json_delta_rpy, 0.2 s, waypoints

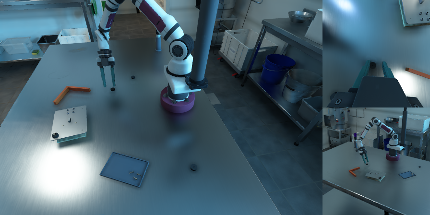R 331 -159 42, 3 41 -91, 100 -8 0, 36. Camera 218 646 588, -15 -72 -68, -98 20 0

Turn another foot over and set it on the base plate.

{"arm": {"position": {"x": -10.4, "y": -5.7, "z": -6.3}, "rotation": {"roll": 3.5, "pitch": -0.2, "yaw": -1.5}}}
